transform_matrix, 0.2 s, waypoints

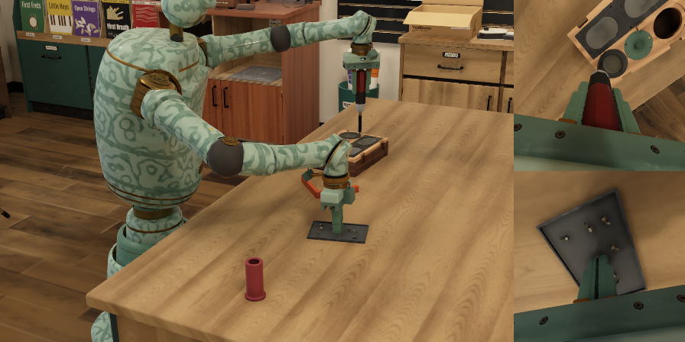R 575 -300 15, 5 -1 -100, 30 95 0, 2. L 637 307 215, 0 1 -100, -98 -18 0, 31. Base. Camera 593 -1972 855, -12 92 -38, 99 12 -3
right matrix: -0.952 0.302 0.048 0.575 0.302 0.953 -0.010 -0.300 -0.049 0.005 -0.999 0.015; gripper: 0.002
left matrix: 0.178 -0.984 0.001 0.637 -0.984 -0.178 0.005 0.307 -0.005 -0.002 -1.000 0.215; gripper: 0.031
base: 0.000 0.000 0.000

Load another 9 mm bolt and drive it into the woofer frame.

right matrix: -0.952 0.302 0.048 0.575 0.302 0.953 -0.009 -0.300 -0.049 0.006 -0.999 0.014; gripper: 0.000
left matrix: 0.178 -0.984 -0.002 0.638 -0.984 -0.178 0.004 0.307 -0.004 0.001 -1.000 0.216; gripper: 0.018
